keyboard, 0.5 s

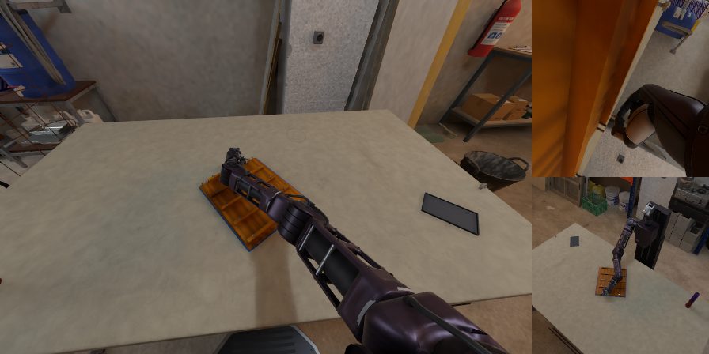R -89 477 578, 56 40 73, -80 4 59, 0, tips 15 34 90, 16 45 91, 6 37 56, -9 35 50, -18 35 45. Base. Head -5 45. Camera 516, 0 71 70, 100 0 0

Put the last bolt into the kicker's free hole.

> a1 f2 thumb 0 -1 1 index -1 2 2
